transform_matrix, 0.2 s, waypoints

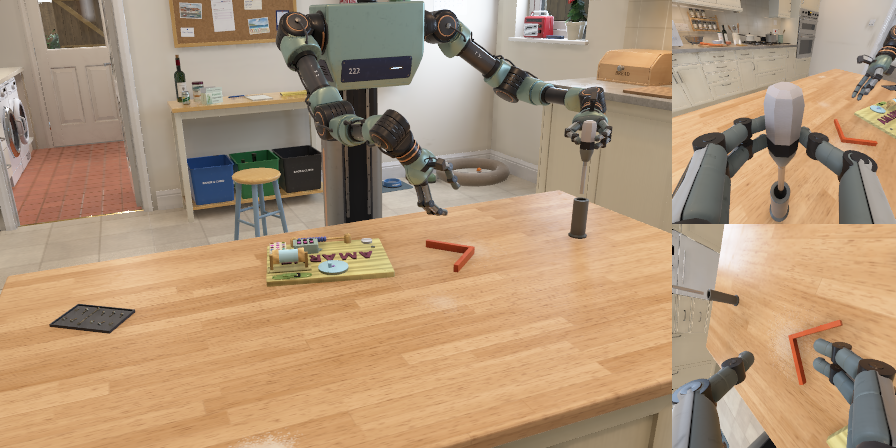R 621 -28 176, 0 64 -77, 39 -71 -59, 65, tips 0 -42 145, 12 40 146, -12 40 147. L 593 402 265, 70 -65 -29, -68 -73 -1, 27, tips 0 22 144, 12 -23 146, -12 -23 146. Base. Camera 1841 -723 617, -89 30 -34, 33 94 -4
right matrix: 0.921 0.390 -0.002 0.621 0.300 -0.705 0.642 -0.028 0.249 -0.592 -0.766 0.176; gripper: 0.065; thumb: 0.000 -0.042 0.145; index: 0.012 0.040 0.146; middle: -0.012 0.040 0.147
left matrix: 0.205 -0.681 0.703 0.593 -0.202 -0.733 -0.650 0.402 0.958 -0.009 -0.288 0.265; gripper: 0.027; thumb: 0.000 0.022 0.144; index: 0.012 -0.023 0.146; middle: -0.012 -0.023 0.146
base: 0.000 0.000 0.000

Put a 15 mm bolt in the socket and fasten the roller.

right matrix: 0.921 0.390 -0.001 0.621 0.299 -0.705 0.643 -0.029 0.250 -0.592 -0.766 0.177; gripper: 0.066; index: 0.012 0.041 0.147; middle: -0.012 0.041 0.147
left matrix: 0.202 -0.681 0.704 0.594 -0.200 -0.732 -0.651 0.401 0.959 -0.009 -0.284 0.271; gripper: 0.013; thumb: 0.000 -0.009 0.129; index: 0.012 0.003 0.136; middle: -0.012 0.003 0.136
